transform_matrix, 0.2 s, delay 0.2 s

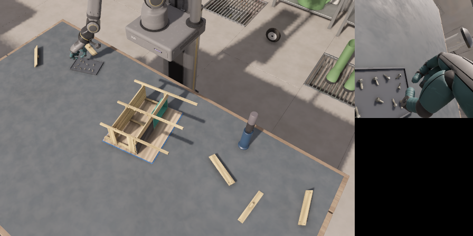R 386 -234 51, -8 -14 -99, 87 -50 0, 5, tips 14 27 90, 15 52 91, 5 36 62. Base. Camera 1033 854 1138, -48 -35 -81, -60 80 1
matrix: 0.489 0.869 -0.076 0.386 0.858 -0.495 -0.138 -0.234 -0.158 0.003 -0.987 0.051; gripper: 0.005; thumb: 0.014 0.027 0.090; index: 0.015 0.052 0.091; middle: 0.005 0.036 0.062
base: 0.000 0.000 0.000

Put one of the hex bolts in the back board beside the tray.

matrix: 0.489 0.869 -0.075 0.395 0.858 -0.495 -0.140 -0.227 -0.158 0.004 -0.987 0.020; middle: 0.005 0.037 0.063
